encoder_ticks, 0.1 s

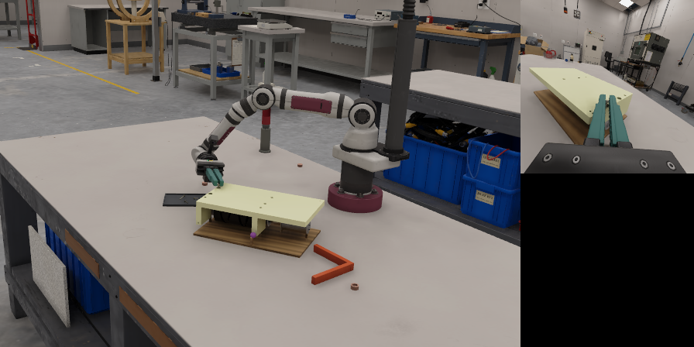R joints 45 79 63 21 130 -19, 431 -124 108, 34 94 -4, 94 -33 11, 6. Camera 1306 1280 699, -56 -77 -32, -81 58 4
2564,2944,2765,2283,3532,1834,6

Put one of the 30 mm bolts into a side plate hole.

2564,2944,2766,2285,3531,1834,0
